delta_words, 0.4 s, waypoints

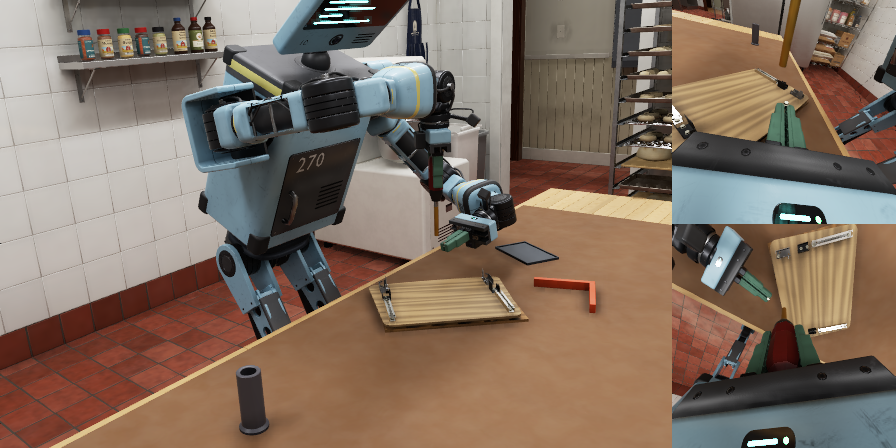R 206 331 1401, 1 100 1, 6 1 -100, 30. L 237 503 1444, -77 20 -61, -62 1 78, 2. Base. Camera 1352, -2 29 96, 100 6 0

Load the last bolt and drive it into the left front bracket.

R right 23 up 2 away 36 cw 1 close 30 L up 2 away 3 tipnear 1 ccw 1 tipleft 2 close 2 B500500500
